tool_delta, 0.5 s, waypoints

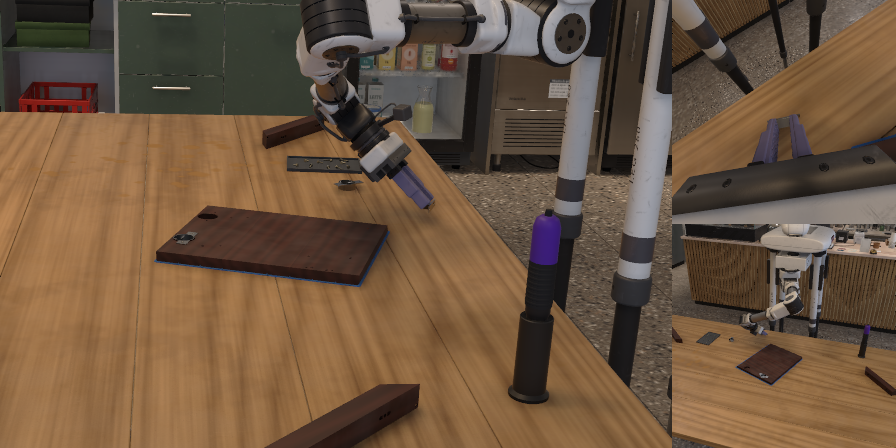R 176 551 1838, 70 68 -22, -30 0 -95, 17. Base. Camera 591, 1 31 95, 100 -5 0

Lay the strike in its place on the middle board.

R422647393528453461484 B500500500
